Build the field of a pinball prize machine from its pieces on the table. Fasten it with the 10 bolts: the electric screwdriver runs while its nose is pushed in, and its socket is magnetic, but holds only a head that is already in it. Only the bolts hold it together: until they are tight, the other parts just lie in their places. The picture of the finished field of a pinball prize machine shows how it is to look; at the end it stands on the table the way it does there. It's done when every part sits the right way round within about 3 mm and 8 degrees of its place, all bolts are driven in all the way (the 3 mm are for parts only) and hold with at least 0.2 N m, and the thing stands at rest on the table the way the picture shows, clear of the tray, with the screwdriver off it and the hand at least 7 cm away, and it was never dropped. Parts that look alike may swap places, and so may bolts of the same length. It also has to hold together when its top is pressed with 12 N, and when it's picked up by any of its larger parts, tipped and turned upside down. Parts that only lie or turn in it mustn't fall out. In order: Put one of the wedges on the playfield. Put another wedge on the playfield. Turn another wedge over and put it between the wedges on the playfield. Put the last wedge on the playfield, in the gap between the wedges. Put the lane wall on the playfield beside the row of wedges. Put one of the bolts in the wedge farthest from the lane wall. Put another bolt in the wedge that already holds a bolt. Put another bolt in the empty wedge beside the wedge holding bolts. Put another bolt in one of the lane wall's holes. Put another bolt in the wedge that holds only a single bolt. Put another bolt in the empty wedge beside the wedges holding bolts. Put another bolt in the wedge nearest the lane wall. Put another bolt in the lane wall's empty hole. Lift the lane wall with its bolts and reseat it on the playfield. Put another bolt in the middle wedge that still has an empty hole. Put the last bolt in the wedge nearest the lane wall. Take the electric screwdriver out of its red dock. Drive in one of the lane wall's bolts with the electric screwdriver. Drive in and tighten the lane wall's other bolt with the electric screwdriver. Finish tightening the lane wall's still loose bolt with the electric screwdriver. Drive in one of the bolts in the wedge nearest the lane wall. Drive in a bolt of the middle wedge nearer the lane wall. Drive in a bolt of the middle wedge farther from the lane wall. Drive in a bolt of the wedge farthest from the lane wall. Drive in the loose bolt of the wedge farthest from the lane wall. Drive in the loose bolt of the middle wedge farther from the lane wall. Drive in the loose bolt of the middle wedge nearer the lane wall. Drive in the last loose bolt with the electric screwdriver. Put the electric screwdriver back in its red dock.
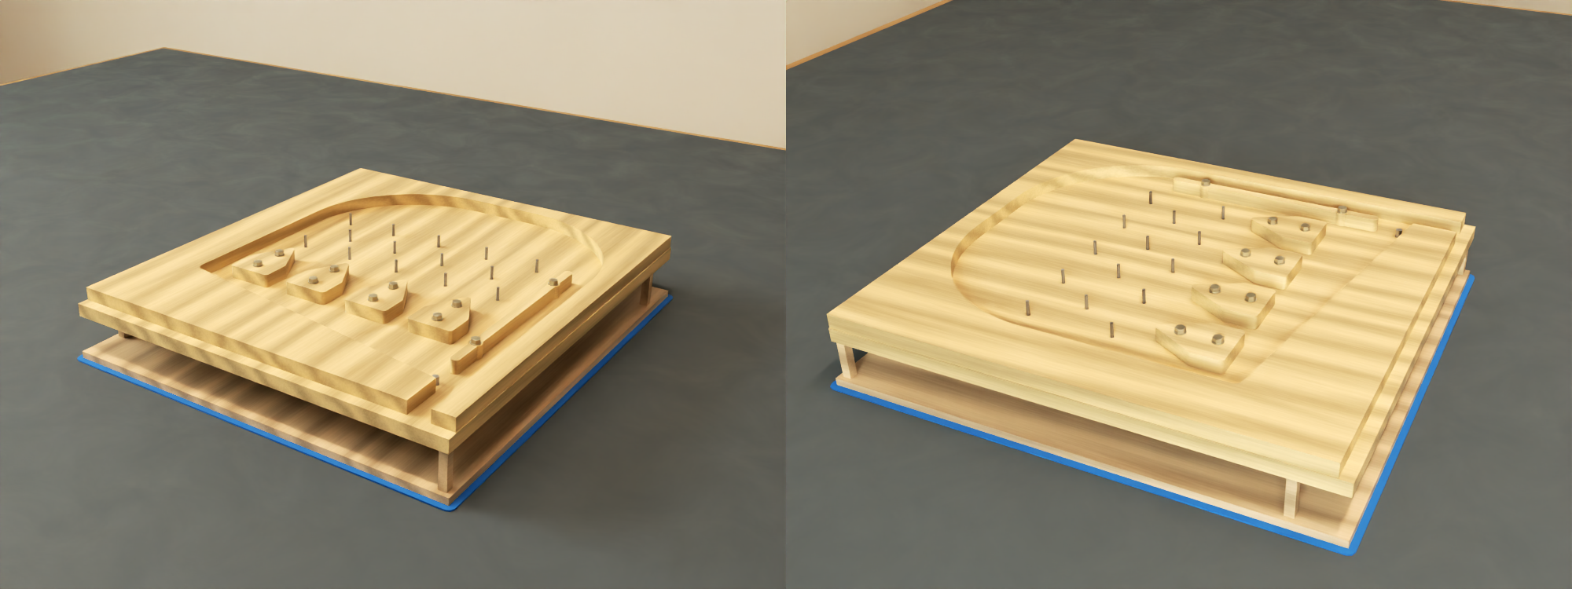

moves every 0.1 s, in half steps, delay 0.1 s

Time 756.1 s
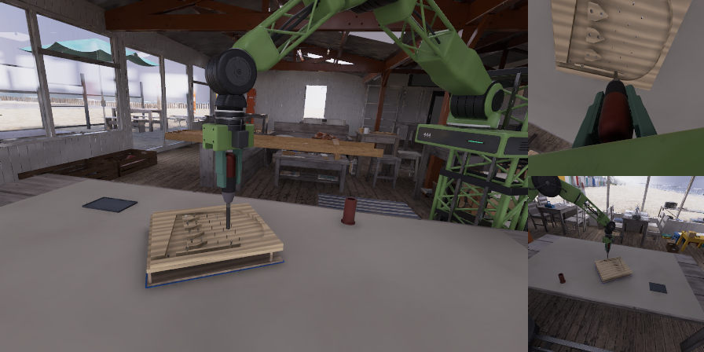C516 R482551391500600499567501574032e567423438

hold
hold
hold
R500498500
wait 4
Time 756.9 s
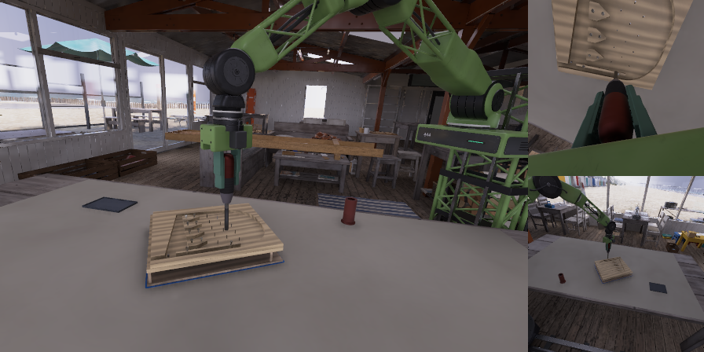C516 R481551391501600499568500574032e567424437

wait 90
R500500500
R501504498
R501512498
R503516499
R503518499
